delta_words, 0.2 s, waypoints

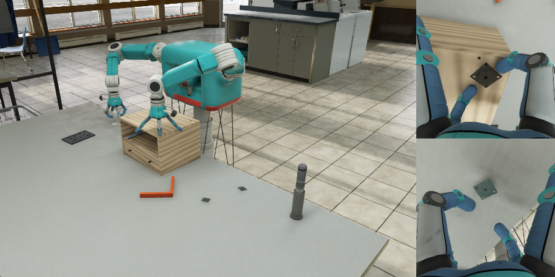R -535 778 1940, 0 100 0, 88 0 47, 39, tips 0 -26 112, 95 0 109, 0 26 111, -95 0 110. L -209 634 1401, 0 100 0, 15 0 -99, 38, tips 0 26 111, 90 0 114, 0 -26 111, -96 0 109. Base. Camera 1588, 0 43 90, 100 0 0

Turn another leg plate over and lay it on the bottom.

R left 3 down 5 away 1 ccw 13 close 1t500500500i501500499m500499500r498500498 L open 1t500500500i504500496m500500501r500500500 B500500500
